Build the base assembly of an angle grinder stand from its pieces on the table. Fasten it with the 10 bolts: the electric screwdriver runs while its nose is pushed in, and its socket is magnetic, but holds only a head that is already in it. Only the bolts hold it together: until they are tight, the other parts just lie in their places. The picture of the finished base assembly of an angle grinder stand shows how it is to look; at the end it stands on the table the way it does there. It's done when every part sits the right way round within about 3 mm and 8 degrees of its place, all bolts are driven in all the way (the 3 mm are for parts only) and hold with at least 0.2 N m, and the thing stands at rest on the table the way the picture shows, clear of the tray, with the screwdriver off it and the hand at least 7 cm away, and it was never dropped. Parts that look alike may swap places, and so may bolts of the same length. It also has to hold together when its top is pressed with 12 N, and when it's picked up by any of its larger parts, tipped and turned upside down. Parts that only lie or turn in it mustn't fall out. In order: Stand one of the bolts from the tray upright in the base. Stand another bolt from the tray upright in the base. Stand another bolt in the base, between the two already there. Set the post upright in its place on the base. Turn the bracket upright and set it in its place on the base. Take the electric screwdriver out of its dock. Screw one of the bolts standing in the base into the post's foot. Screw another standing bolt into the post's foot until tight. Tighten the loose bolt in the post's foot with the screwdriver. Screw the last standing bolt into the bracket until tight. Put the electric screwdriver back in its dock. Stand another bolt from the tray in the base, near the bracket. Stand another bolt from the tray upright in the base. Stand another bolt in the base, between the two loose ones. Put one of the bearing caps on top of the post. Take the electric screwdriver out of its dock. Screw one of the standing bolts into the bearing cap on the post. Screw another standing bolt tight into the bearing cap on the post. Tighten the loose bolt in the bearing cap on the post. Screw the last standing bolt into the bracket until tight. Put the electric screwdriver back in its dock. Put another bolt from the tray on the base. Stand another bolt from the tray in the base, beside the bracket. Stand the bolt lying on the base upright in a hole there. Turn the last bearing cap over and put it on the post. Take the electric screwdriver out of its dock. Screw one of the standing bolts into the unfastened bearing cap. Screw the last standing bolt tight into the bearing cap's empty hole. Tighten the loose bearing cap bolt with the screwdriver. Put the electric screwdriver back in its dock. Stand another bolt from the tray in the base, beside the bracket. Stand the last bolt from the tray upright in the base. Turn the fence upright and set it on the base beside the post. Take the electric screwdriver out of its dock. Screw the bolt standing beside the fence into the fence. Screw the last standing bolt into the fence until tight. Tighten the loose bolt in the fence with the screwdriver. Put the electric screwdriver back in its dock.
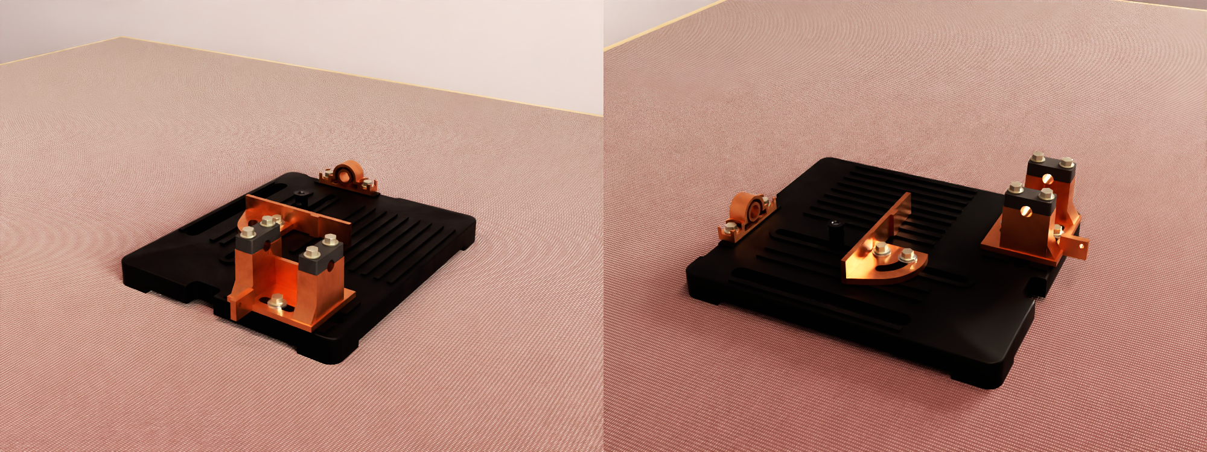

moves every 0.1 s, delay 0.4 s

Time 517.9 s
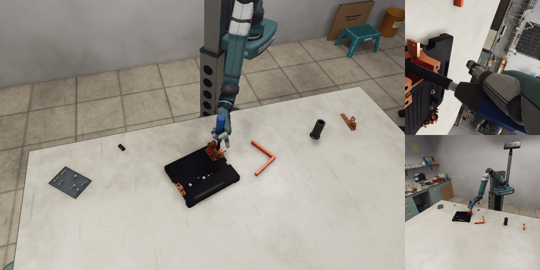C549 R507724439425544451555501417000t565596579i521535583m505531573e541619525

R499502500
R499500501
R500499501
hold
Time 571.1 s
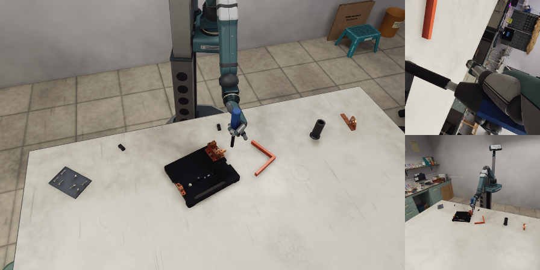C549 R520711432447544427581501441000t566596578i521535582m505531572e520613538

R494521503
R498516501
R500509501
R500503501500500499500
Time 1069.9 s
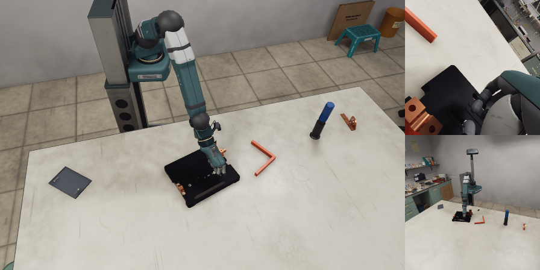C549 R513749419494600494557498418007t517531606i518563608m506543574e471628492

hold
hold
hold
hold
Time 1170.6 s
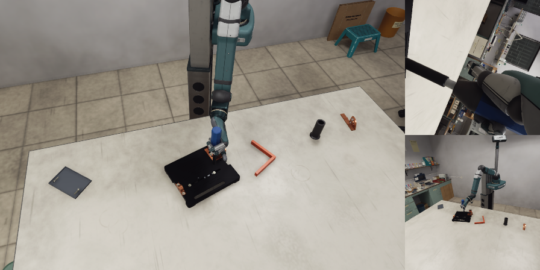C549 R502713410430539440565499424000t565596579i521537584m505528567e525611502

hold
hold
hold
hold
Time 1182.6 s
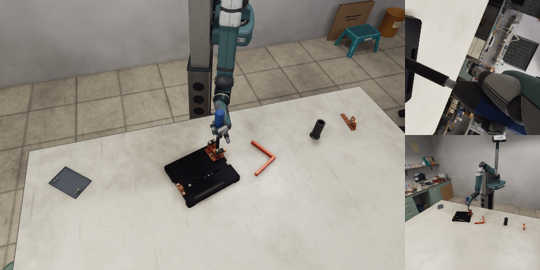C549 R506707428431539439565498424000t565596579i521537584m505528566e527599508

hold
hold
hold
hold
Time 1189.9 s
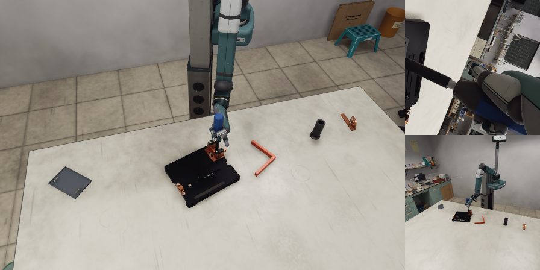C549 R505712428431541440565498424000t564596579i521536584m505527565e526603506

R499503501
hold
hold
R500501501
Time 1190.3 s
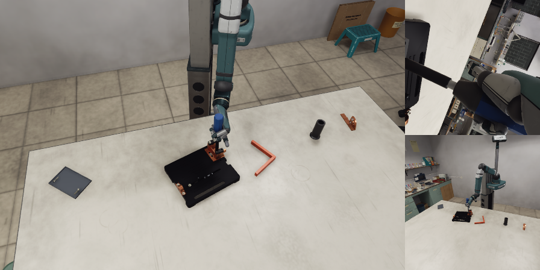C549 R505712428431541440565498424000t564596579i521536584m505527565e526603506

R500500501
R500500501
hold
hold
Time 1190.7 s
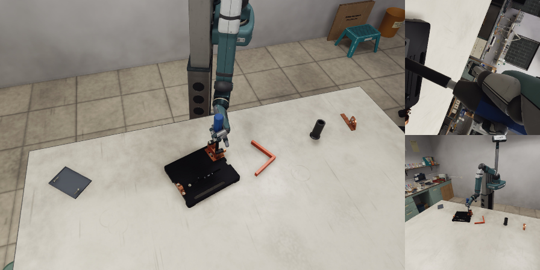C549 R505712428431541440565498424000t564596579i521536584m505527565e526603506

hold
hold
hold
hold
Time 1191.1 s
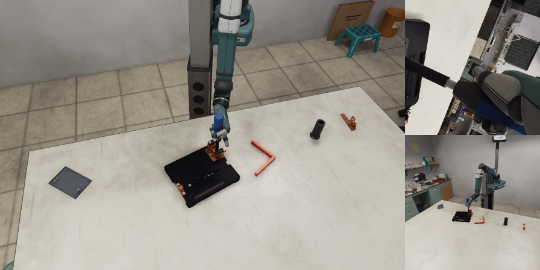C549 R505712429431540440565498424000t564596579i521536584m505527565e526603506

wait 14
R501500500
R501499500
R500496501
R500492500
R500486500
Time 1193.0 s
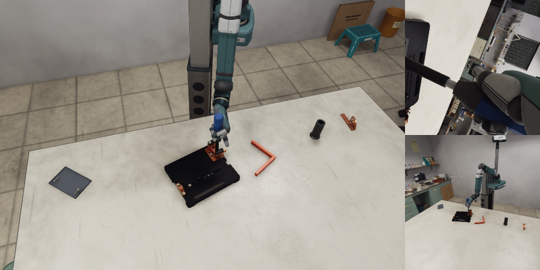C549 R505712428431540440565498424000t564596579i521536584m505527565e526603506

R501482501
R501483501
R501485500
R500489500
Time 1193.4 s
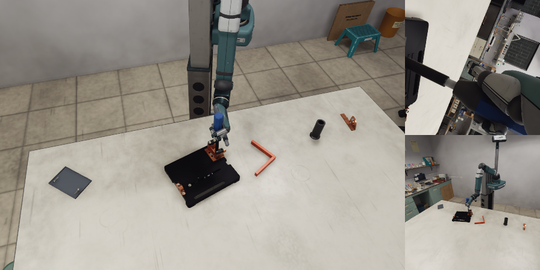C549 R505709428431540440565498424000t565596579i521536584m505527565e526600507

hold
hold
hold
hold
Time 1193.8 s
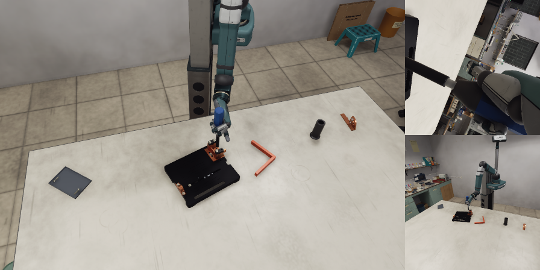C549 R505703429431540440565498424000t565596579i521536584m505527565e527596510

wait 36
R498500496
R495500491
R488502483501502499500
R481503475501503499500
R475505469500503500500
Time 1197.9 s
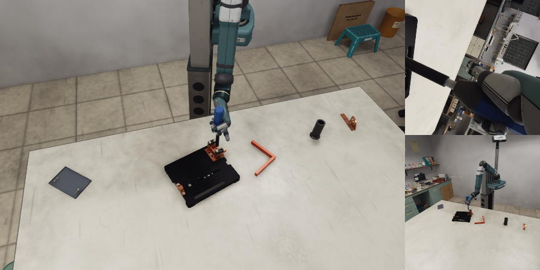C549 R505703428431540440565498424000t565596579i521536584m505527565e526596510

R471505466500504500500
R469505466501504499500
R468504466501504499500
R468503466500504500500
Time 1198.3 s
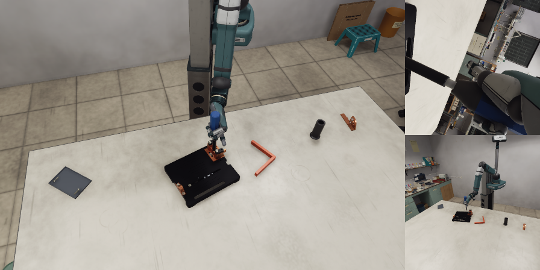C549 R497705419428540443562498422000t565596579i521536584m505527565e523601508

R467503466500504500500
R471506470
R477510476500502499500
R486515486500501499500
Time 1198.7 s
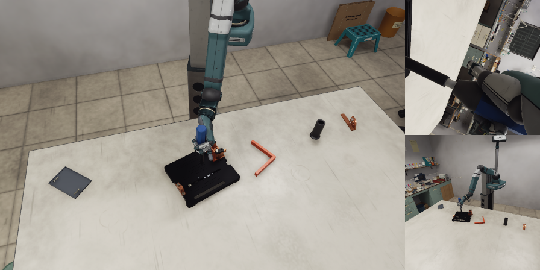C549 R485707406426540447558499418000t565596579i521536584m505527565e518610504

R494520494
R500519499500500500500
R501514500
R502507500
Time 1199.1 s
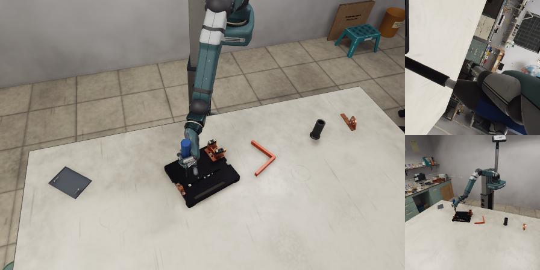C549 R473711395423540450554499416000t565596579i521536584m505527565e514622501

hold
hold
hold
hold
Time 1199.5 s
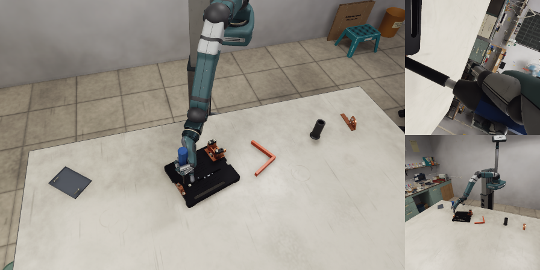C549 R472718394423540450554499416000t565596579i521536584m505527565e513627500

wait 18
R500500500
R500503500
R501507501
R501510501
R501512501
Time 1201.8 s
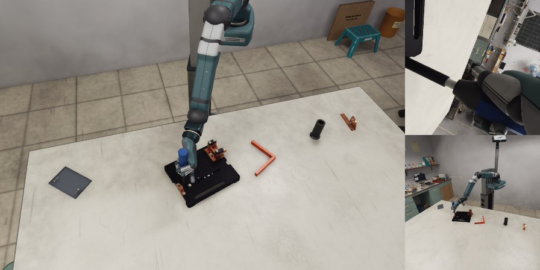C549 R472718394423540450554499416000t565596579i521536584m505527565e513628500

R501510500
R502508501
R505504503501499500500
R507501504
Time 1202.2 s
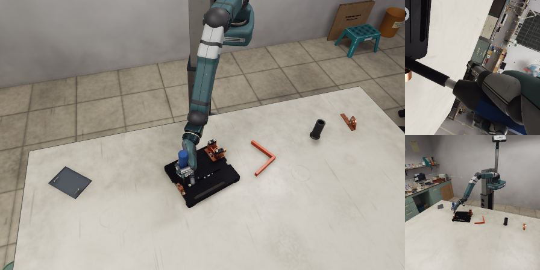C549 R472723394423540450554499416000t565596579i521536584m505527565e513631499

R509499504
R509499504500499499500
R509499504
R508499505
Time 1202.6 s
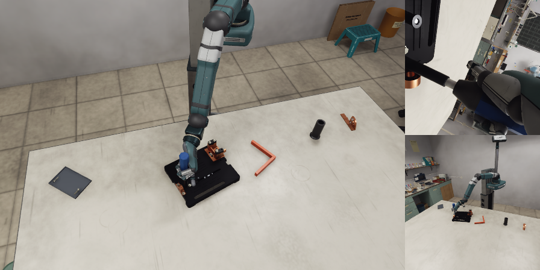C549 R474725396423540450555500416000t565596579i521536584m505527565e513632499

R507498504501499500500
R506497504
R505494503
R504492503500500499500
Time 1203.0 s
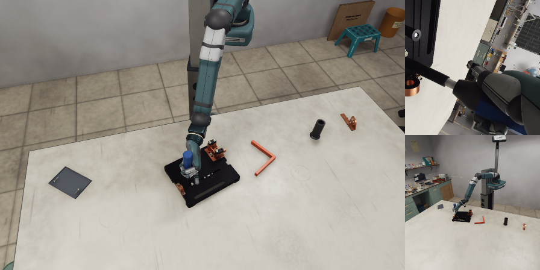C549 R477725397424540449556499417000t565596579i521536584m505527565e514630499

R504493503
R505495503
R504497502
R502498501500500500500
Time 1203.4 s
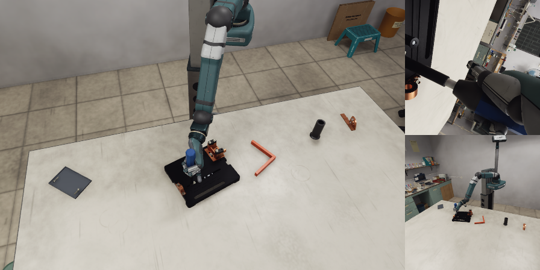C549 R479723398424540448556499417000t565596579i521536584m505527565e515628499

hold
hold
hold
hold
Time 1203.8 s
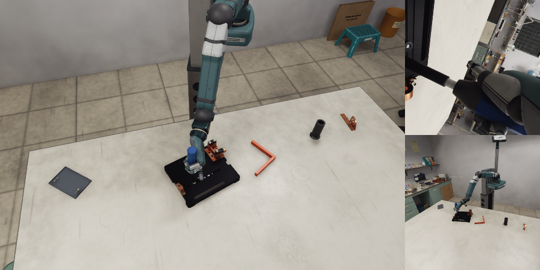C549 R480722399425540447557499418000t565596579i521536584m505527565e516626499

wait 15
R502501501
R503502501
R503503501
R502503501
R501503500
R501502500
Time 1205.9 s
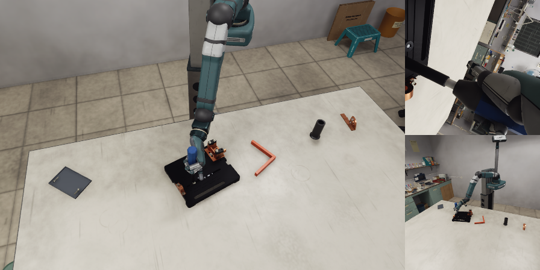C549 R480723399425540447557499418000t565596579i521536584m505527565e516626499

R500502499
R500502500
R500503500
R500503500
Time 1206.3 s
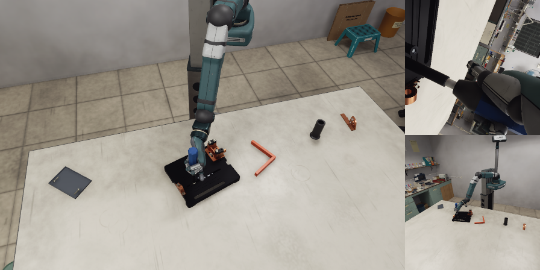C549 R481724399425540447557499418000t565596579i521536584m505527565e516628499

hold
hold
R501500501
R502499501500500500500
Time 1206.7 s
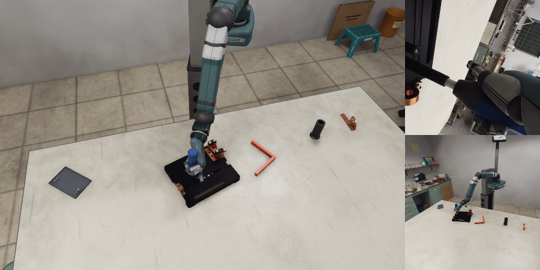C549 R480725399425540447557499418000t565596579i521536584m505527565e516629498

R501499501
R500499500500500500500
hold
hold
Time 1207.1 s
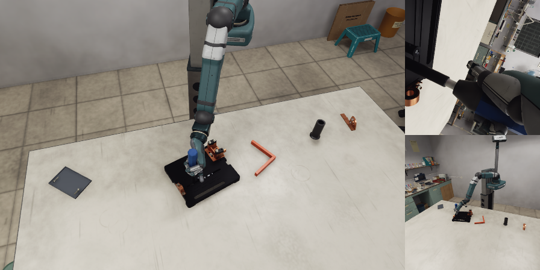C549 R481725399425540448557499418000t565596579i521536584m505527565e516628499

hold
hold
hold
hold
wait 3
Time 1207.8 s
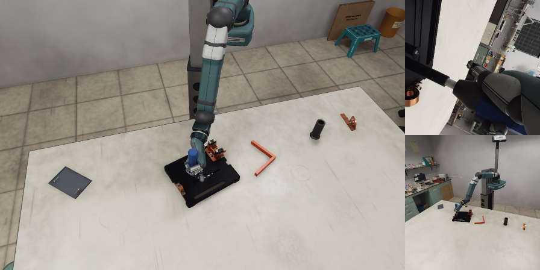C549 R481725399425540447557499418000t565596579i521536584m505527565e516628498

hold
R501497500
R500494501
R500488501
R501483500
R501479499
R500480500
R500483500
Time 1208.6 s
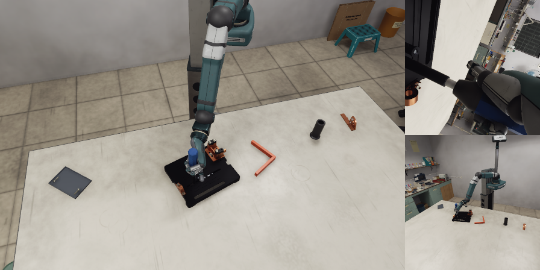C549 R480724399425540447557499418000t565596579i521536584m505527565e516627499

hold
hold
hold
hold
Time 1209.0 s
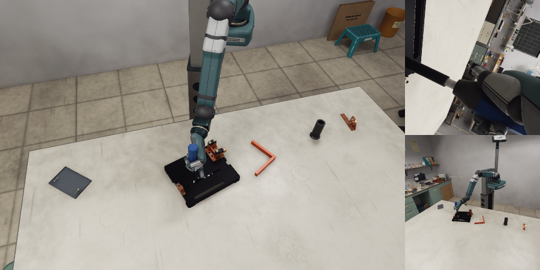C549 R481716399425540447557499418000t565596579i521536584m505527565e516620500

hold
hold
hold
hold
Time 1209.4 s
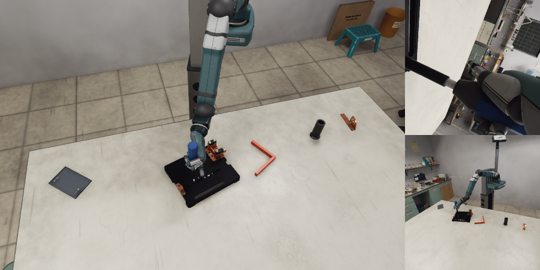C549 R481715399425540447557499418000t565596579i521536584m505527565e516620500

hold
hold
hold
hold
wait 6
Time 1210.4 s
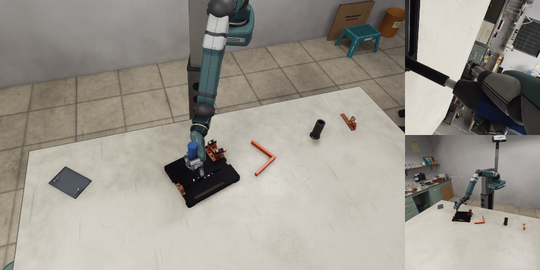C549 R481715399425540447557499418000t565596579i521536584m505527565e516620500

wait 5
R500496500
R500491500
R501483500
R501474501
R505470505
R510471511501499499500
R519475519501498499500
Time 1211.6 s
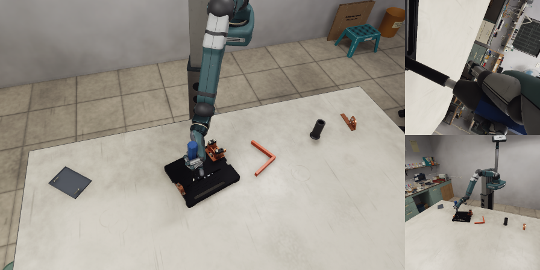C549 R480713399425540447557499418000t565596579i521536584m505527565e517618501

R527480525500497500500
R533487531500496500500
R533494535501496499500
R533502536501496499500
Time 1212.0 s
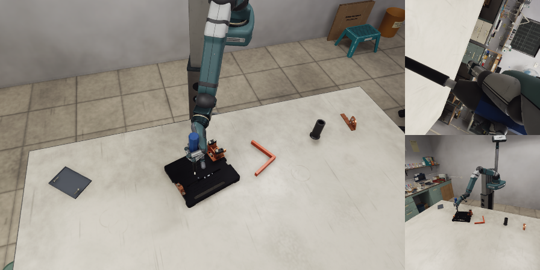C549 R483702402425540447558499418000t565596579i521536584m505527565e519606505

R531509537501496500500
R530513535500496500500
R527514532500496499500
R520513524501497499500
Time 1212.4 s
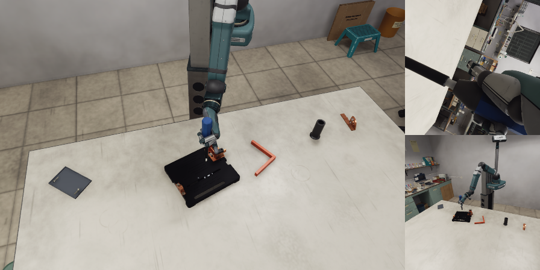C549 R497698414429540443562499422000t565596579i521536584m505527565e525596510

R511510514
R505506506
hold
R501500501500500500500
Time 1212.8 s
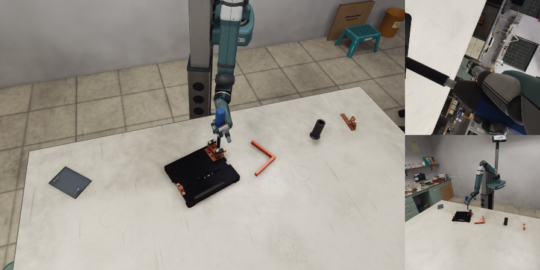C549 R509703428432540439567499426000t565596579i521536584m505527565e528595510

hold
hold
hold
hold
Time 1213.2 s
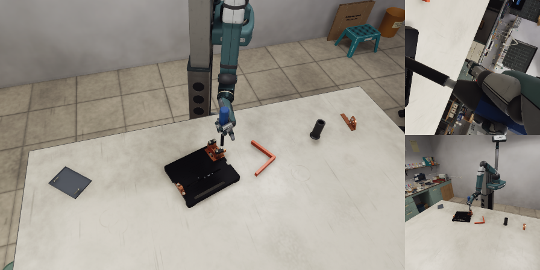C549 R510705430433540438567499426000t565596579i521536584m505527565e529596510

hold
hold
hold
hold
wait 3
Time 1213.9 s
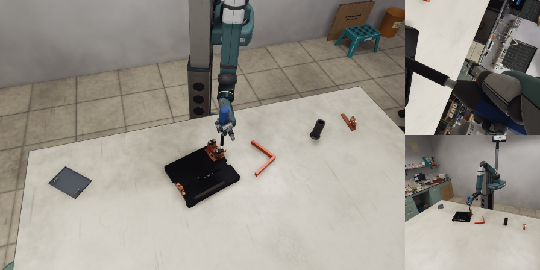C549 R510705430433540438567499426000t565596579i521536584m505527565e529596510

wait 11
R501500501
R501502501
R501503501
R501503501
R501503501
R501502501
R501502501
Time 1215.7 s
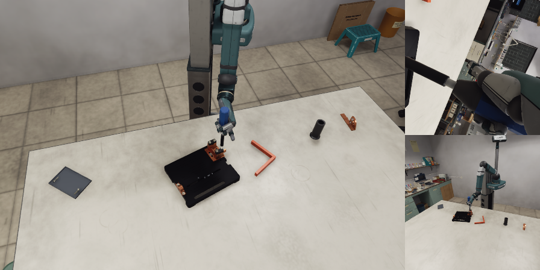C549 R510706430433540438568499426000t565596579i521536584m505527565e529597509

R501502500
hold
hold
hold
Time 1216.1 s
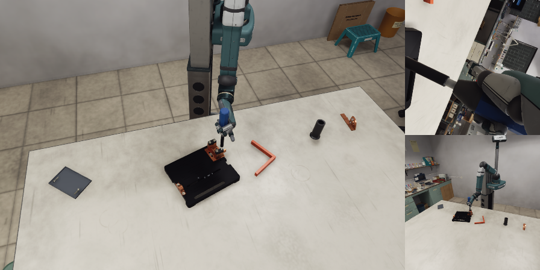C549 R510707431433540438568499426000t565596579i521536584m505527565e529598508

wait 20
R500499501
R499499503
R499500503
R500502502
R500504500
R500505500
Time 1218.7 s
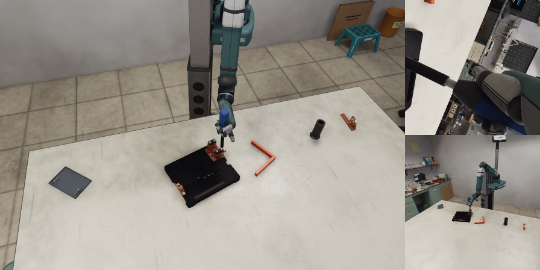C549 R510708431433540438567499426000t565596579i521536584m505527565e528598508

R500505500
R500503500
R501501500
R501501500
